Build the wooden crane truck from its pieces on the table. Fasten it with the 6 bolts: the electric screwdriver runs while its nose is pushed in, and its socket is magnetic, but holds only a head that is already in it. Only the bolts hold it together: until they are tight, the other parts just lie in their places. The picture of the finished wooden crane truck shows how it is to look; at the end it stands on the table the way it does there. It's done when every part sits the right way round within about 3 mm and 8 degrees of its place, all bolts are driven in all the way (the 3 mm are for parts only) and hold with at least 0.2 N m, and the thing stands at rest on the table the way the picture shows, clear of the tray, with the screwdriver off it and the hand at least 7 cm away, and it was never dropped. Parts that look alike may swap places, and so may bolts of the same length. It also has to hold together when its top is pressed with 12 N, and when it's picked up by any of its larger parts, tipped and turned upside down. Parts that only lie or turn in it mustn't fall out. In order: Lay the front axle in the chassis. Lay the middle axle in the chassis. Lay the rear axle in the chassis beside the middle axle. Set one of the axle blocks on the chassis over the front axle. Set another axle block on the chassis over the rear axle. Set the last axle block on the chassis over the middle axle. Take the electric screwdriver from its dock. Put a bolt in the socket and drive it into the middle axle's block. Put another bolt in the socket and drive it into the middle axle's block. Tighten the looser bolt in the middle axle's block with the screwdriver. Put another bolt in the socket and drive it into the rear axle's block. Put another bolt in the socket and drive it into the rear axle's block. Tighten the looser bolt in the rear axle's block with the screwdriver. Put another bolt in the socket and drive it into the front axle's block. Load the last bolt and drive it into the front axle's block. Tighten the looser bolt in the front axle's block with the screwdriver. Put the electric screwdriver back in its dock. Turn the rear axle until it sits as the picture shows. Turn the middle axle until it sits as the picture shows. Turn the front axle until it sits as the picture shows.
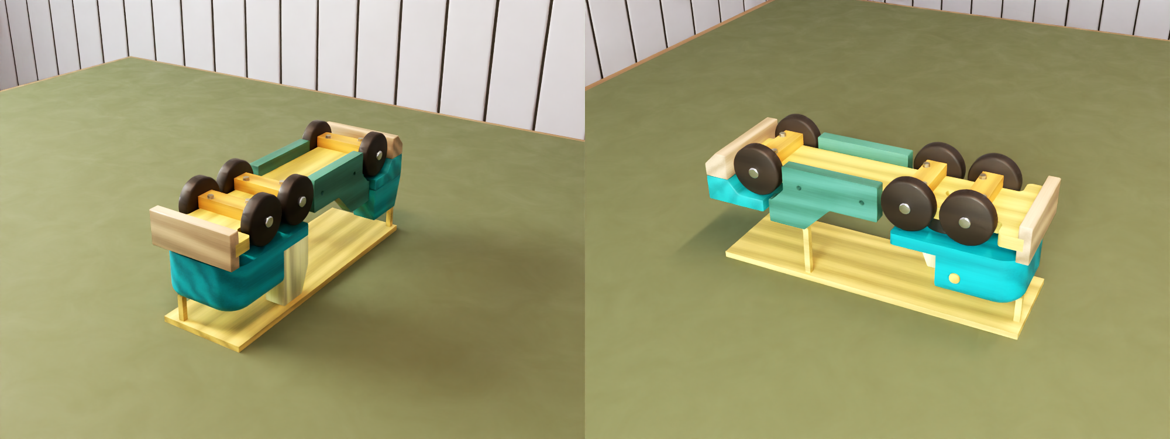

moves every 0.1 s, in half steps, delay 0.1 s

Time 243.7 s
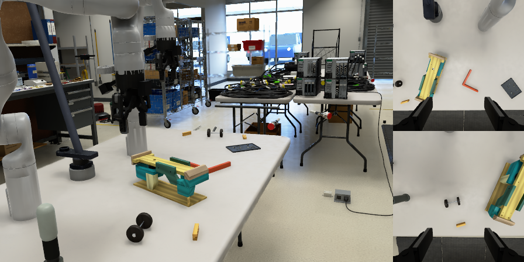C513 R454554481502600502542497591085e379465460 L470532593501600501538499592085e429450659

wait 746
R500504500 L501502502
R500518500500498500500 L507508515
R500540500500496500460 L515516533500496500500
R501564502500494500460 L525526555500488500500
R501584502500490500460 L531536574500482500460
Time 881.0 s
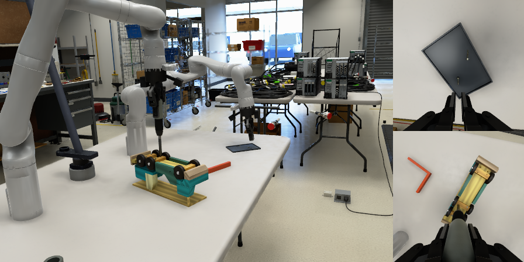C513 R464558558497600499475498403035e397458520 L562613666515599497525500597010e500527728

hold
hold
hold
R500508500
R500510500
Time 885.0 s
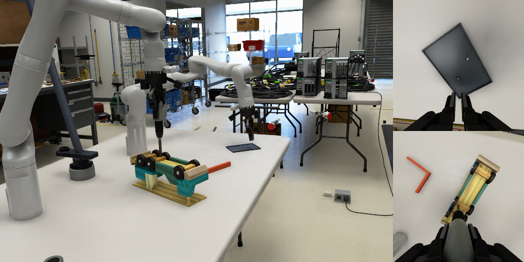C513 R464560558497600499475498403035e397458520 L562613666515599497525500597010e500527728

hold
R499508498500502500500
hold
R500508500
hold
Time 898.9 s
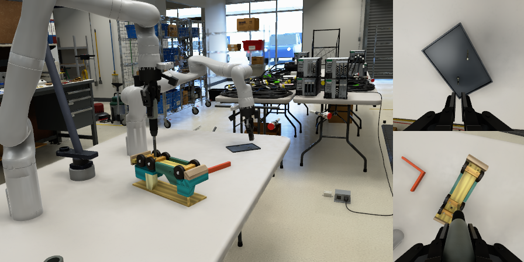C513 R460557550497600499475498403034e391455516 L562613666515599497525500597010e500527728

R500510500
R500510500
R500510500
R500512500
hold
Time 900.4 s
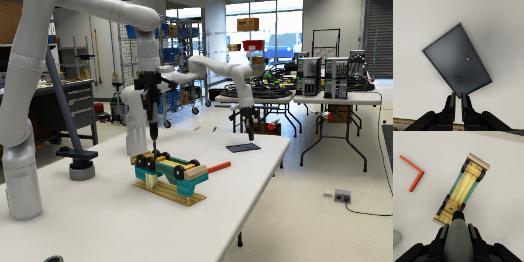C513 R460559550497600499475498403034e392456517 L562613666515599497525500597010e500527728

hold
R500510500
hold
hold
R500510500
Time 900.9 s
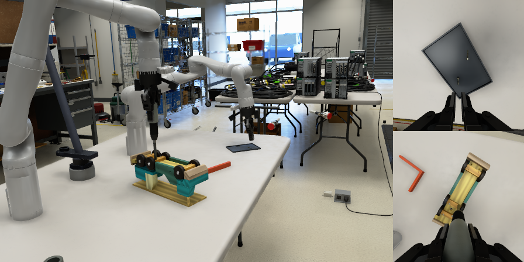C513 R460559550497600498475498403034e392456517 L562613666515599497525500597010e500527728

hold
hold
hold
hold
hold
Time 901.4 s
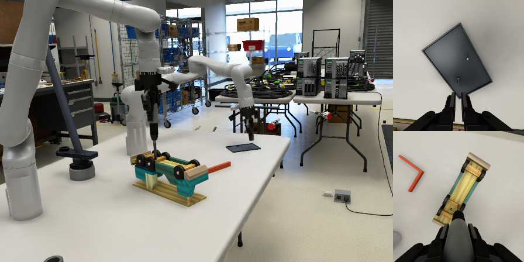C513 R460560550497600498475498403034e392456517 L562613666515599497525500597010e500527728

R499510498
hold
hold
hold
hold
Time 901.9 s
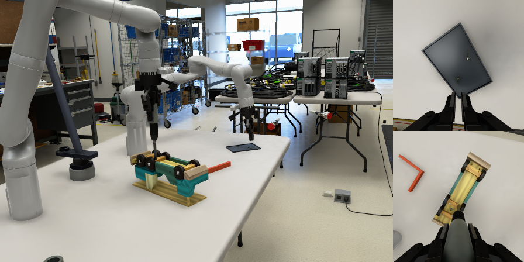C513 R460560550497600499475498403034e392456517 L562613666515599497525500597010e500527728

hold
R500510500
hold
hold
hold
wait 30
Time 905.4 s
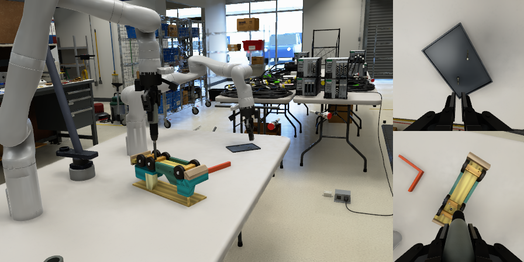C513 R460560550497600499475498403034e392456517 L562613666515599497525500597010e500527728

hold
hold
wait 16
R499506498
R499502498
R500496500
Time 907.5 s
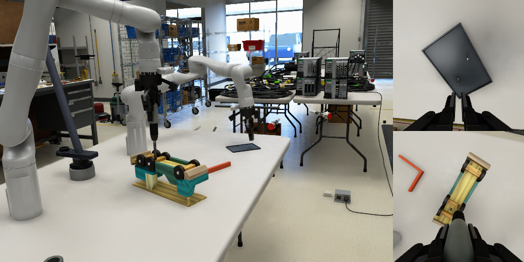C513 R460560550497600499475498403034e392456517 L562613666515599497525500597010e500527728

R500492500
R500490500
R500484500
R500480500
R500486500
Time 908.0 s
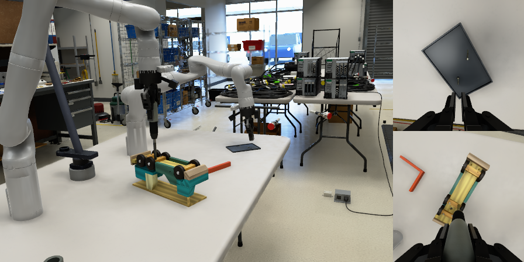C513 R460557550497600499475498403034e391455516 L562613666515599497525500597010e500527728

R498490501
R500486500
R500484500
R500486500
R500488500
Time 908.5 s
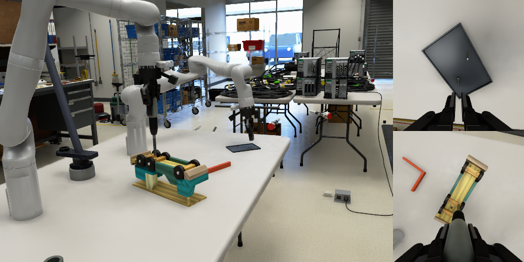C513 R460554550497600499475498403034e391455516 L562613666515599497525500597010e500527728

R500488500
R500486500
R500486500
R500488500
hold
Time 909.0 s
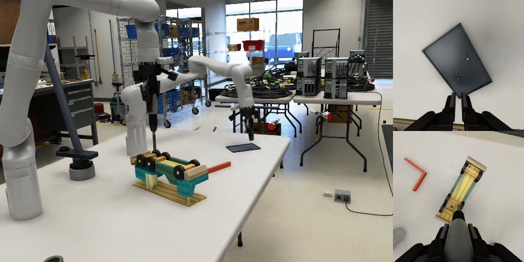C513 R460551550497600499475498403034e390455516 L562613666515599497525500597010e500527728

hold
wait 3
R500496500
R500490500
R500488500
R500490500
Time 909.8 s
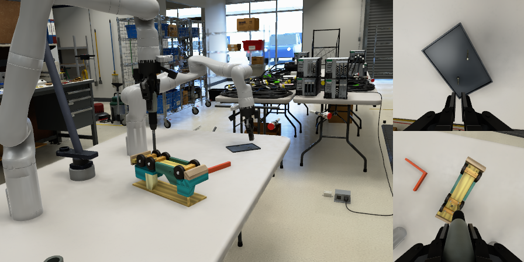C513 R460549550497600499475498403034e390455516 L562613666515599497525500597010e500527728

hold
hold
hold
hold
hold
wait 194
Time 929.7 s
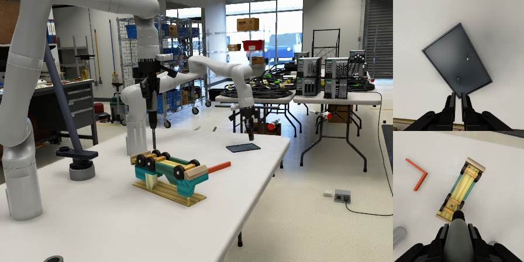C513 R460549550497600499475498403035e390455516 L562613666515599497525500597010e500527728

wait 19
L498502501
L496514501
L496530499500502500500
L496538499
L497534499
L499530498
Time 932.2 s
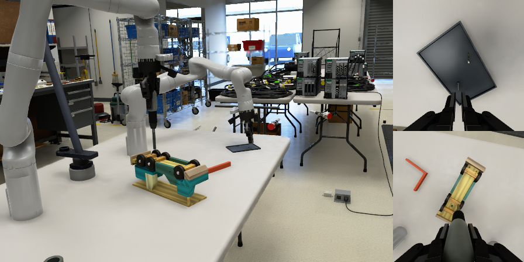C513 R460549550497600499475498403035e390455516 L561619666514599496526500596010e500530729

L498528501e503522503
L500516500
L500506500
hold
L500504500500500500495
L500504500500500500495
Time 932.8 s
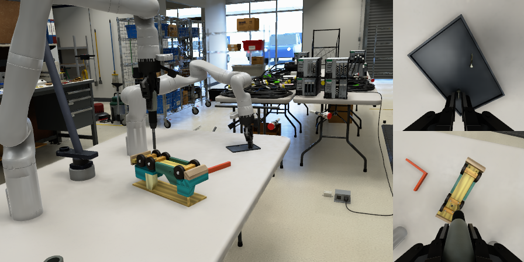C513 R460549550497600499475498403035e390455516 L561623666515599497526500596010e501533729

L500504500500500500495
L500504500500500500495
L500498500
hold
L500504500
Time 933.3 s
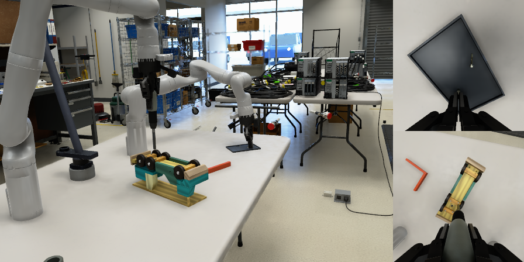C513 R460549550497600499475498403035e390455516 L561623666514599497526500596002e501533729

hold
L500504500
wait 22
L500498500
R503494501 L500482500
R505488503 L497458497498500501500
R507482502500502500500 L486432484494496502500e489466499
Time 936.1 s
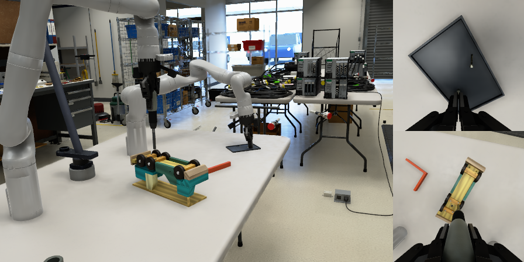C513 R460548550497600499475498403035e390455516 L561621666515599496526500596002e500530729

R509480501 L470422468489488506500
R511474502500504500500 L455426448479478513500
R511470502500504500500 L443434437472472518500e484484510
R512464504500504500500 L436442431469468521500
R514462504500506500500 L433446428468468524500
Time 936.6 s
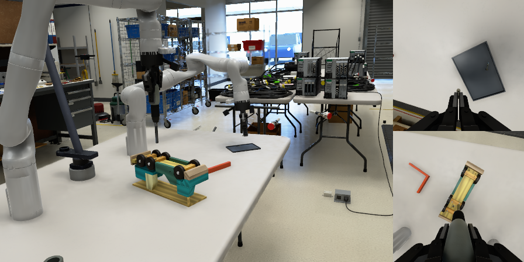C513 R463542551497600499472498404035e392456517 L550602654508598482508517598002e496522731

R516458505500506500500 L429452422467468528500
R516456505500506500500 L429456422468468530500e491510516
R515456506500506500500 L427456421470470531500
R516458503500506500500 L426460419470470531500
R516460503500506500500 L428462417471472533500e497518509
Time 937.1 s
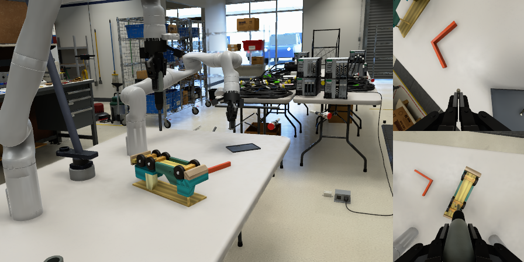C513 R466532552497600499467498406035e395457518 L533590635494591459477539589002e493522733

R516462503500506500500 L428464417472472537500
R514468504500504500500 L428466417475474538500
R511472502500504500500 L428468417475474538500
R510476505500504500500 L428468417475476540500e509532503
R510482505 L428470417476478542500
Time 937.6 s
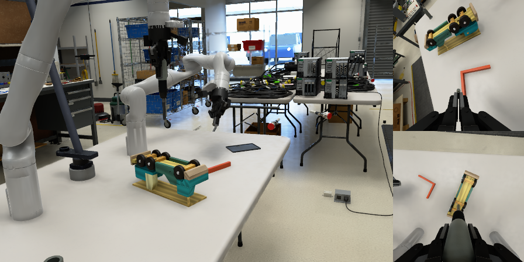C513 R470522553497600499462498407035e401460521 L512579611480573435439543567002e494526734

R509486503500502500500 L429470414477480544500
R509492501 L429472414479482545500
R507500502500502500500 L429476414479482545500
R504506501 L431478414480484547500
R503510501 L432482411480486547500
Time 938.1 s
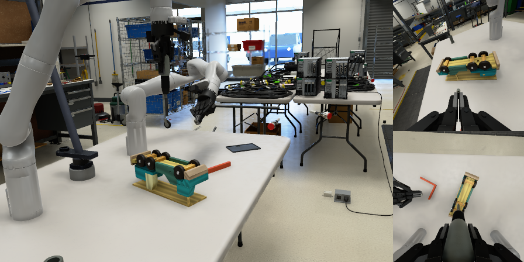C513 R473520553496600499461498408035e403461522 L495572590469552421418526550002e499532731

R502514499 L434486410482490546500
R500514500 L436492412486492539500
R500514500 L441498414491494528500
R500514500 L453506423495496516500
R500514500 L466514436
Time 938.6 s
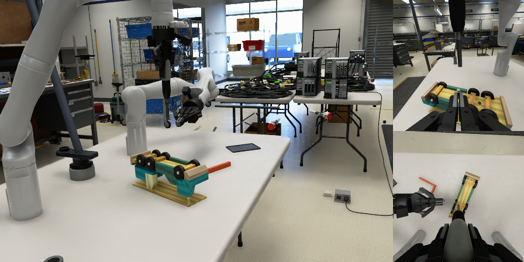C513 R473525554496600499461498408035e403460521 L477568565460528412409499541002e514543713

R500512500 L477514451
R500506500 L482510466
R500502500 L492506482
L496502495498500501500
L500502500
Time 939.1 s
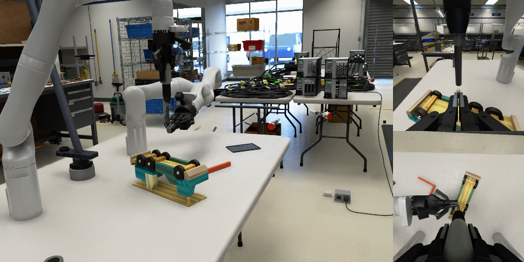C513 R473527554497600499460498408035e402460521 L472571555461526412409498540002e519541704

hold
hold
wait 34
R500500500
hold
R500502500
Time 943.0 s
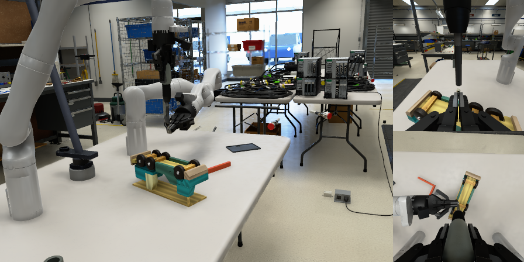C513 R473527554496600499461498408035e402460521 L472571555460526412409498540002e519543704

R500502500
L500498500
R500500500
R500502500
hold
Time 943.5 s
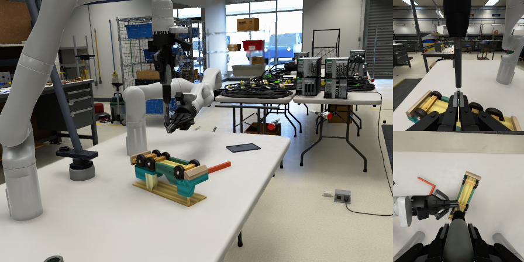C513 R473528554497600499460498408035e402460521 L472571555460526412409498540002e519542704

R500500500
R500500500
hold
hold
hold
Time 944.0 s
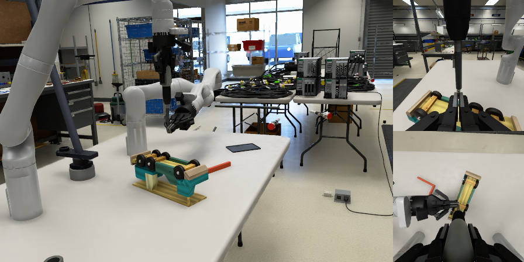C513 R473529554496600499460498408035e402460521 L472571555460526412409498540002e519542704

R500500500
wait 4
R500500500
hold
R500500500
R500500500
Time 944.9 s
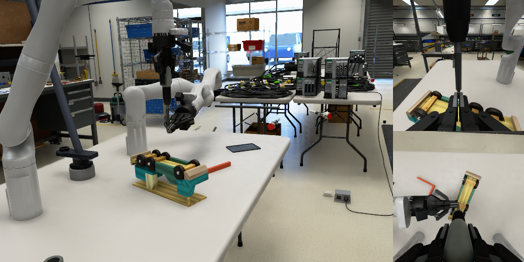C513 R473529554497600499460498408035e402460521 L472571555460526412409498540002e519542704

R500502500
hold
R500500500
R500500500
R500502500
hold
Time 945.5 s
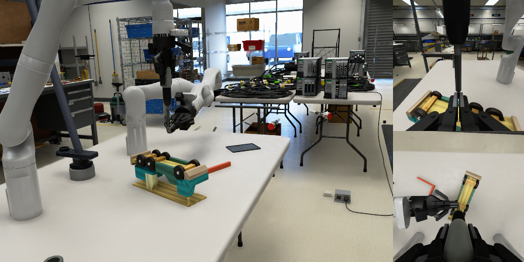C513 R473530554497600499460498408035e402460521 L472571555460526412409498540002e519542704

hold
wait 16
L500502500500500500514
L500502500500500500508
hold
hold
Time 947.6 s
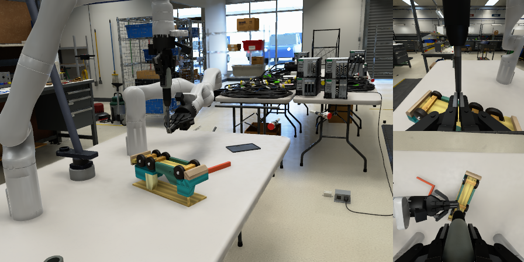C513 R473531554496600499460498408035e402460521 L472571555460526412409498540013e519543704

hold
hold
hold
hold
hold
hold
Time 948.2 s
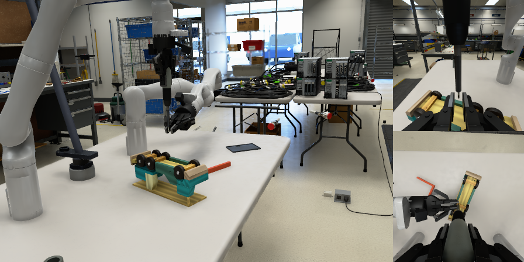C513 R473530554497600499460498408035e402460521 L472571555460526412409498540014e519543704

hold
hold
hold
hold
hold
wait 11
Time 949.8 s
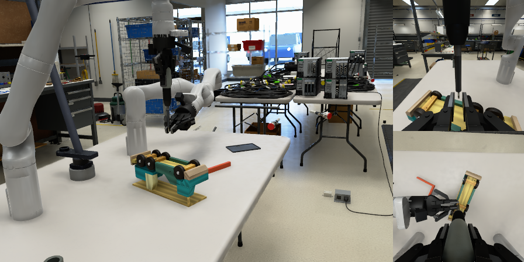C513 R473530554496600499460498408034e402460521 L472571555460526412409498540014e519543704

hold
hold
hold
hold
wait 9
L502498506
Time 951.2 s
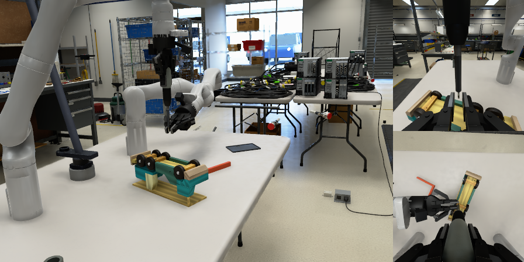C513 R473530554497600499460498408034e402460521 L472571555460526412409498540014e519543704

L510492522
L520490540
L529490556503500501500
L538498569511498507500
L549506583525498517500
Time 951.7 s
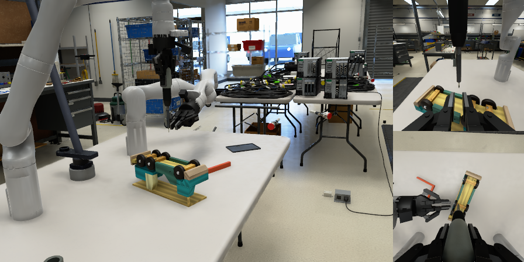C513 R473530554497600499460498408034e402460521 L478569567461528412408495539014e512543717

R503500495 L552514590537496523495
R509506482 L554518591545494527500
R517512463 L553522588548492528500
R527518442 L555524587549488526500
R534520427 L555524587548486524500
